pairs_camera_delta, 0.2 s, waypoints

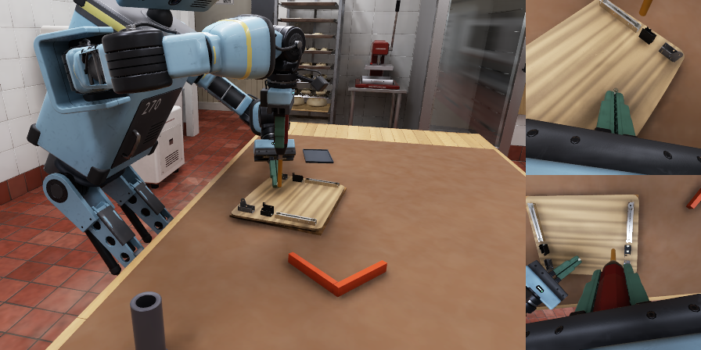R 40 -80 890, -1 92 40, -16 39 -90, 30. L 38 21 1063, 7 93 -36, -99 3 -12, 2. Base. Camera 426, 2 -94 -35

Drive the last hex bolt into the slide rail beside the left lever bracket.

R: position x=+3 y=-31 z=+41 rotation rx=+5.8 ry=-5.7 rz=-2.9 grip=-30 | L: position x=-1 y=-27 z=+14 grip=-1 | base forward=+0 left=+0 turn_left=+0.0
